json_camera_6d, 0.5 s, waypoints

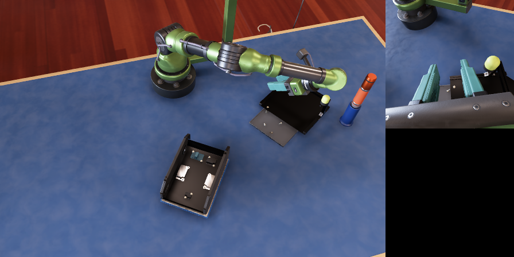R 279 -156 1258, -61 -6 79, 63 -64 44, 38. Camera 1086, 0 -57 -82
{"arm": {"position": [0.279, -0.156, 1.258], "rotation": [-0.477, -0.767, -0.429, 0.632, -0.639, 0.439], "gripper": 0.038}}

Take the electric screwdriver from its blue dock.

{"arm": {"position": [0.320, -0.203, 1.178], "rotation": [-0.728, -0.669, -0.150, 0.536, -0.693, 0.482], "gripper": 0.042}}
